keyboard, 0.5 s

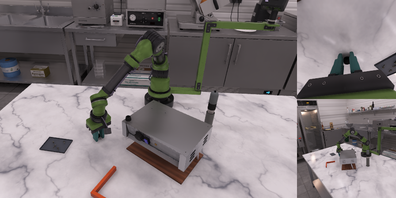R -214 649 707, -14 98 15, -72 1 -70, 22. Camera 666, 1 53 85, 100 -2 0

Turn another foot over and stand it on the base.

> d5 r45 s4 k1 q3 l5 x5
